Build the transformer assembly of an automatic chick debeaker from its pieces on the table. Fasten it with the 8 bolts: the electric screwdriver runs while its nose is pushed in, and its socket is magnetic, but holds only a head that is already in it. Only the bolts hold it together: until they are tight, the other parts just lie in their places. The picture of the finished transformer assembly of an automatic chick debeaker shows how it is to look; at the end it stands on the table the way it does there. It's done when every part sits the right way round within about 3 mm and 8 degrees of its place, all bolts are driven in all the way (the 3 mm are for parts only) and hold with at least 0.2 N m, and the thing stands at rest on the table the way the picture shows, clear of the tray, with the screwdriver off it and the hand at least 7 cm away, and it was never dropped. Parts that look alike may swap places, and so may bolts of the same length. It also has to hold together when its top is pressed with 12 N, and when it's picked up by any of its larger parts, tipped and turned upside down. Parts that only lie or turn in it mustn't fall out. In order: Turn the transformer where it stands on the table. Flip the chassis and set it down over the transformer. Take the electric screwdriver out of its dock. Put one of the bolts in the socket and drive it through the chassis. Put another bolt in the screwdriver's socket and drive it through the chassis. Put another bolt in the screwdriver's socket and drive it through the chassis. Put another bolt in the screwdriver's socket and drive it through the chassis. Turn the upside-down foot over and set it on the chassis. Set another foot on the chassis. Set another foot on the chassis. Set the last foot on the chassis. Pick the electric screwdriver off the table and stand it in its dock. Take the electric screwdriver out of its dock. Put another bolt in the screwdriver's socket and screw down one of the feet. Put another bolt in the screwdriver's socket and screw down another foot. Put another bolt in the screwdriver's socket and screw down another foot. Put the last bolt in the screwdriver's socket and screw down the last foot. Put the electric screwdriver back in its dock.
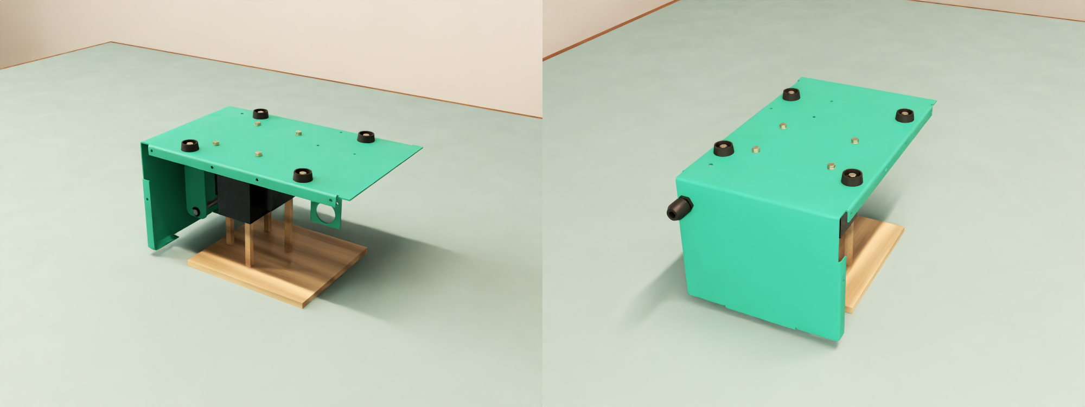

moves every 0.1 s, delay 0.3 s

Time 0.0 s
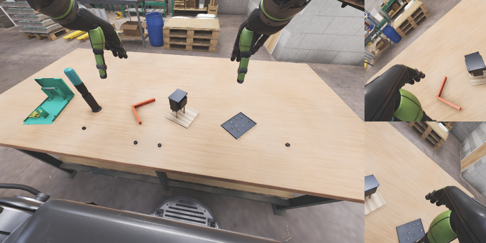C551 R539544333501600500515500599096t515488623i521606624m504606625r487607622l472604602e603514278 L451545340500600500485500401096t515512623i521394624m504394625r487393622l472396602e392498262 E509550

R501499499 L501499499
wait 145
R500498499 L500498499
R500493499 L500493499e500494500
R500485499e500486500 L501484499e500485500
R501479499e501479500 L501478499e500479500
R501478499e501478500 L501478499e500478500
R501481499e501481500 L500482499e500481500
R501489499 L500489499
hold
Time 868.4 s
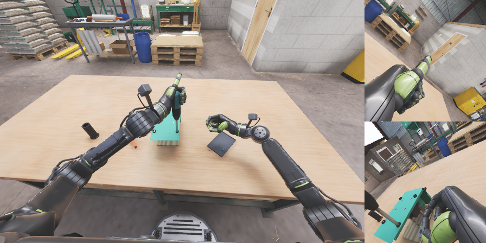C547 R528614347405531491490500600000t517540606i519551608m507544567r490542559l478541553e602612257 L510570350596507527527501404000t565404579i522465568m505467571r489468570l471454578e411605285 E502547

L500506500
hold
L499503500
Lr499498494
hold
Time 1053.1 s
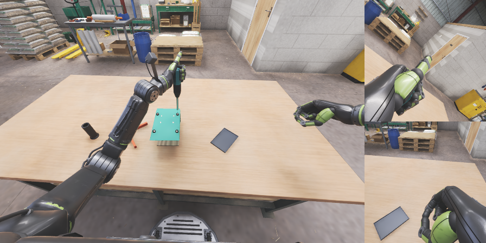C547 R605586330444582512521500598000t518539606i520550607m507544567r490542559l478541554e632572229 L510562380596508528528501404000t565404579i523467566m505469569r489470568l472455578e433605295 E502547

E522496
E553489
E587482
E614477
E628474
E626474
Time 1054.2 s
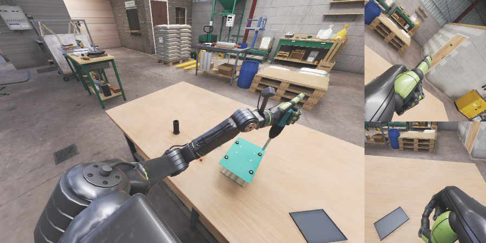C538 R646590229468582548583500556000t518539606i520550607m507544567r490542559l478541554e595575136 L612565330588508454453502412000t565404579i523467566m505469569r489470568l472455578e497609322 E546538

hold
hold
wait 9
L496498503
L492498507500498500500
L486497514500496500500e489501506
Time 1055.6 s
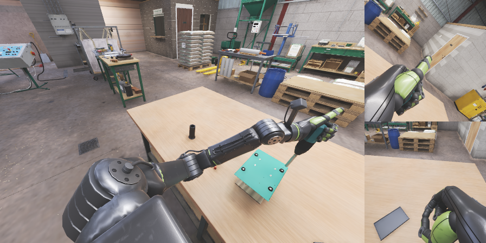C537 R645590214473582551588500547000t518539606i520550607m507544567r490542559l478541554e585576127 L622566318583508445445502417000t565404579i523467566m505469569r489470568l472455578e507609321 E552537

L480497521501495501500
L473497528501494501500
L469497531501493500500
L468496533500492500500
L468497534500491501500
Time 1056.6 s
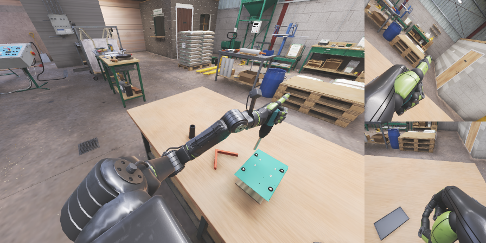C537 R645590214473582551588500547000t518539606i520550607m507544567r490542559l478541554e586576127 L599565345593508465464502407000t565404579i523467566m505469569r489470568l472455578e489612328 E552537

L466498536501492501500
L467497535501492500500
L467497535500491500500
L466497535500491501500e476495505
L465497535500491501500
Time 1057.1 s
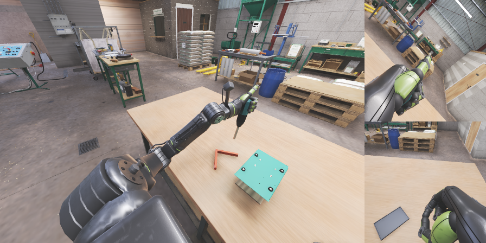C537 R645590214473582551588500547000t518540606i520550607m507544567r490542559l478541554e586576127 L581564364598507480480502402000t565404579i523467566m505469569r489470568l472455578e475612331 E552537

L465498534500492501500
L465500533500493501500
L466502533500494500500e474492502
L466505532500495500500
L466509532500497501500
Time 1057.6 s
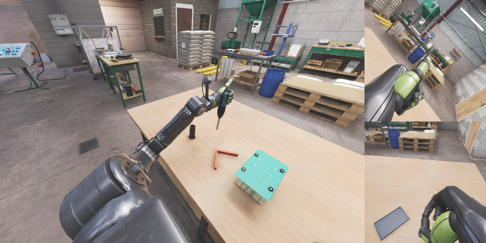C537 R646590214473582551588500547000t518539606i520550607m507544567r490542559l478541554e586576127 L563564384600507495495502400000t565404579i523467566m505469569r489470568l472455578e462609333 E552537

L466513531500498501500
L467514529e468482502
L469513527
L474512523r500497493
L480512517
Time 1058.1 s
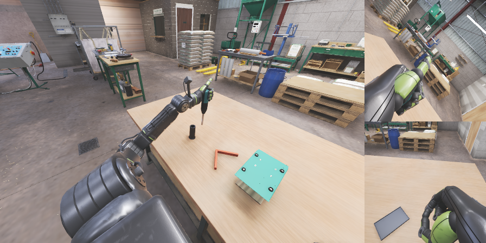C537 R646590214473582550588500547000t518539606i520550607m507544567r490542559l478541554e586576127 L545569402600507502502502400000t565404579i523467566m505469569r489470568l472455578e448604333 E552537

L487513510
L493512505m500496492
L497513501
L499515500
L499519499r499497493
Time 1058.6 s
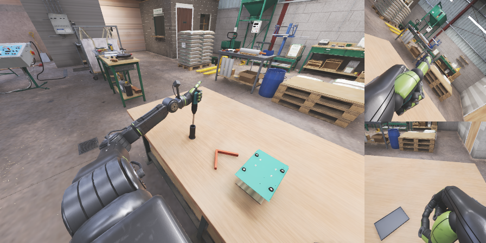C537 R646590214473582550588500547000t518540606i520550607m507544567r490542559l478541554e586575127 L534577412600507502502502400000t565404579i523467566m505469569r489470568l472455577e436595334 E552537

L499520499
L499522499
L499524499e504512494
L499522499
L500519499
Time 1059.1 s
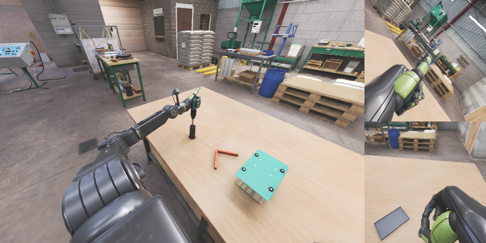C537 R646590214473582550588500547000t518539606i520550607m507544567r490542559l478541554e586575127 L534587412600507503502502400000t565404579i523467566m505469568r489470568l472455577e435596333 E552537

L499513500
L499508500
L499504500
hold
hold
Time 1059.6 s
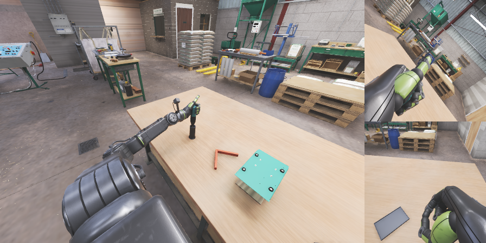C537 R646590214473582550588500547000t518539606i520550607m507544567r490542559l478541554e586575127 L534599412600507503502502400000t565404579i523467566m505469568r489470568l472455577e438604329 E552537

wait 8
L500499499
L501501500
L500502500
L499503500
L499504499
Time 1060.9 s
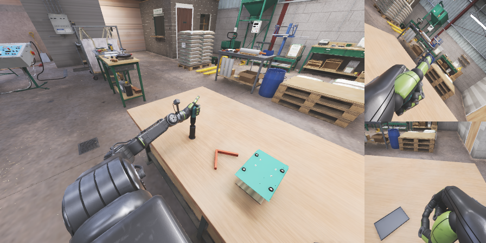C537 R646590214473582550588500547000t518539606i520550607m507544567r490542559l478541554e586576127 L534600412600507503502502400000t565404579i523467566m505469568r489470568l472455577e439605328 E552537

L500505499
L499505499
L499504499
L499504500
L499503500
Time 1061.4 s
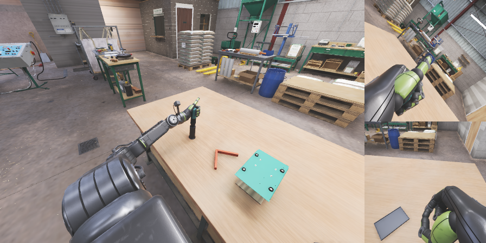C537 R646590214473582550588500547000t518540606i520550607m507544567r490542559l478541554e586575127 L534602412600507503502502400000t565404579i523467566m505469568r489470568l472455577e441608327 E552537

hold
L500498500l500501498
L499498500
hold
hold
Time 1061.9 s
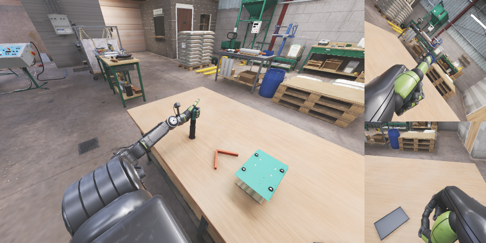C537 R646590214473582551588500547000t518539606i520550607m507544567r490542559l478541554e586576127 L534604412600507503503502400000t565404579i523467566m505469568r489471568l472455577e442610327 E552537

hold
hold
Li499498495m500498493r500499495
L499499500500500500500i499496500m500496500r500496500l500499500
Li499486521m500484522r500484520l499493506
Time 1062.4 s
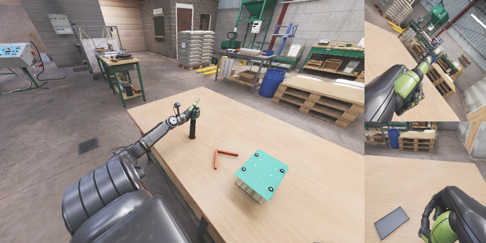C537 R646590214473582550588500547000t518539606i520550607m507544567r490542559l478541554e586576127 L534604412600507503503502400000t565404579i523467566m505469568r489471568l472456577e442609326 E552537

Li500462536m500458539r499462534l498484511
Li501460532m500455535r498459531l497480511
Li501467517m500465519r498465517l498484507
Li501486505m500484506r499484505l499490503
Li501493501m500492502r499493501
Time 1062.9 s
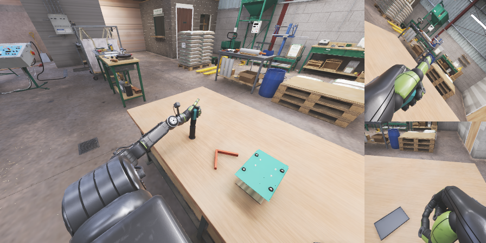C537 R646590214473582551588500547000t518540606i520550607m507544567r490542559l478541554e586576127 L534604412600507503503502400000t565404579i522454588m505454592r489456589l471448584e442609326 E552537

L500499499l500499500
Lr500499500
Li500499500
hold
hold
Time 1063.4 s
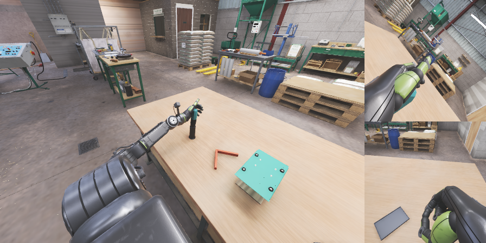C537 R646590214473582551588500547000t518539606i520550607m507544567r490542559l478541554e586576127 L534604412600507503503502400000t565404579i523420605m505417611r486422606l469431591e442609326 E552537

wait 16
Lt499500500i500496502m500498501
Lt497497498i501478508m500486506r500494504l499499501
Lt495495496i502455503m499461507r499475509l498488506
Lt494494497i502451495m499442495r497451502l495468507
Lt496496497i502464487m499452487r496447490l493455497
Lt495497498i501482487r497464486l495464491
Li501492492m500491493r498482488l497479488
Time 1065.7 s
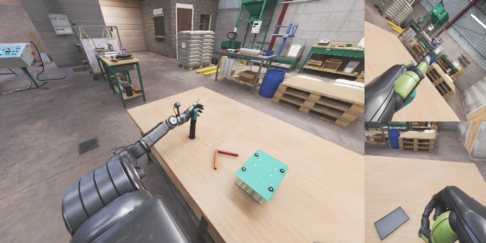C537 R646590214473582551588500547000t518540606i520550607m507544567r490542559l478541554e586576127 L534604412600507503503502400000t562402578i524396613m505399619r487412611l468428594e442609326 E552537

Lt498498499m500495496l499492493
Lt499499500m500496496r500497497l499496496
Lt500500501
L498499501
L496499502t502501500
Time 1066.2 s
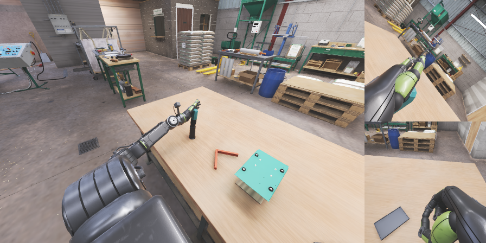C537 R646590214473582551588500547000t518539606i520550607m507544567r490542559l478541554e586576127 L534604412600507503503502400028t556396574i527357597m504349604r482356598l461379587e442609327 E552537

L492497503
L489495505t500500499
L484492508
L480489510
L475485511
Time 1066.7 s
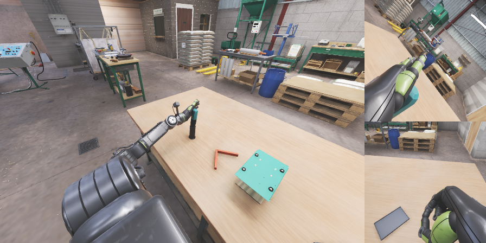C537 R646590214473582551588500547000t518539606i520550607m507544567r490542559l478541554e586576127 L532604413600507503503502400030t557397575i527357597m504347602r482355598l460377585e442610326 E552537

L474482512
L476483511
L479485510
L485489508
L490493505
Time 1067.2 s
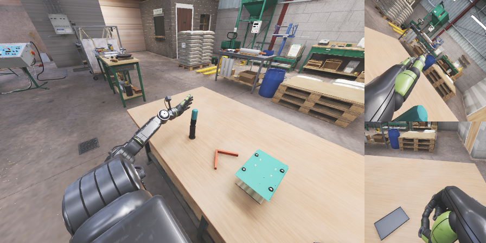C537 R646590214473582551588500547000t518540606i520550607m507544567r490542559l478541554e586576127 L521597419600507503503502400030t556396574i527357597m504347602r482355597l460377585e439607327 E552537

L495496502
hold
hold
hold
hold
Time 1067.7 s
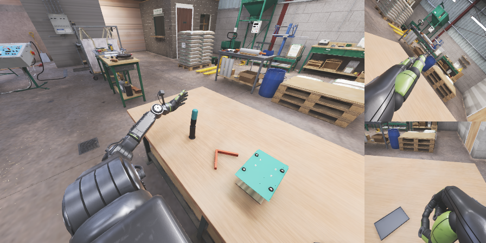C537 R646590214473582551588500547000t518539606i520550607m507544567r490542559l478541554e586576127 L514592422600507503503502400030t556396574i527357597m504347602r482355597l460377585e437604328 E552537

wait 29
Ri500499500r500500501
Rt499494504i498507504m499500502r500500502l500500501
Rt498480509i496523509m499499505r500498503
Rt497475509i496530508m500500505r500498504l501498504
Rt496478505i497526504m500501503r500498504
Rt499487501i499514501m500500503r500500502l500499504
Rr500500502l500500502
Rt501497500r500501501
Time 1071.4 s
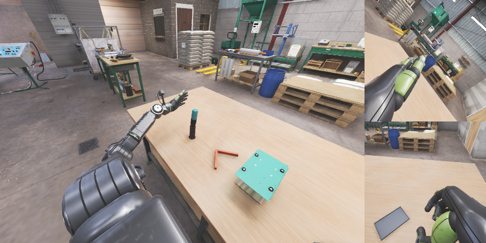C537 R646590214473582550588500547026t515519615i516575616m506544572r490540563l479540556e586576127 L514592422600507503503502400030t556396574i527357597m504347602r482355597l460377585e438604328 E552537

Rt500499500l500500501
hold
hold
hold
Rt501500500
E495501
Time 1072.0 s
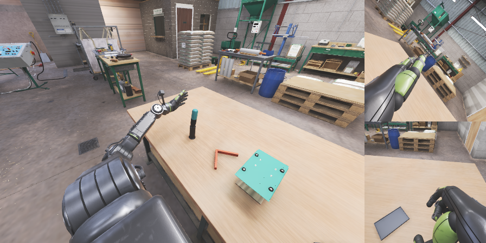C537 R646590214473582550588500547039t514510615i515584617m506543574r490540566l479539560e586576127 L514592422600507503503502400030t556396574i527357597m504347602r482355597l460377585e438604328 E552537

E475507
E444515
E410524
E384530
E372533
E377532
E399527
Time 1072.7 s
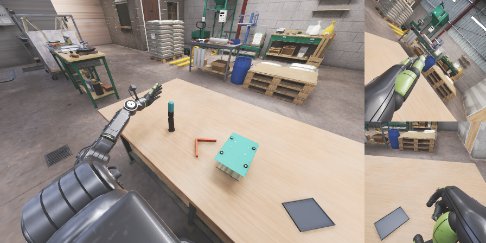C541 R644589252461582542573500568039t515510615i515584617m506543574r490540566l479539560e609574152 L464591420596507528528502404030t556396574i527357597m504347602r482355597l460377585e414603309 E537541

E433518
hold
hold
hold
hold
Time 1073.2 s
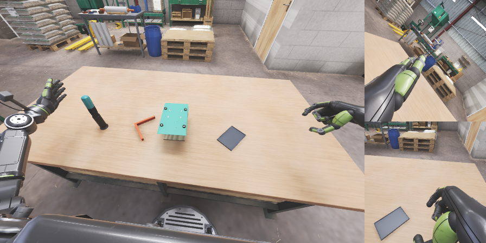C549 R610586326445582515526500597039t515510615i515584617m506543574r490540566l479539560e633571223 L368588373566507574575502433030t556396574i527357597m504347602r482355597l460377585e384600253 E505549

hold
hold
hold
hold
hold
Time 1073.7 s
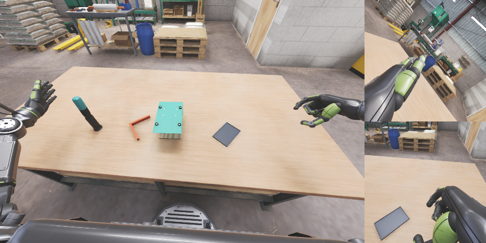C550 R607585329444582514523500597039t515510615i515584617m506543574r490540566l479539560e633571227 L364588369564507576576502436030t556396574i527357597m504347602r482355597l460377585e384600249 E503550

hold
hold
hold
hold
hold
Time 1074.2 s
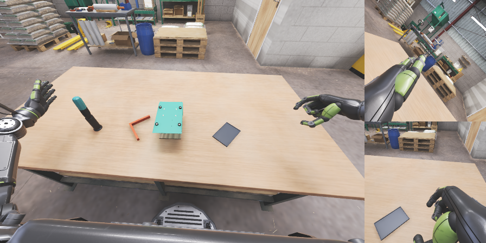C550 R607585329444582514523500597039t515510615i515584617m506543574r490540566l479539560e633571227 L364588369564507576576502436030t556396574i527357597m504347602r482355597l460377585e384600249 E503550

done
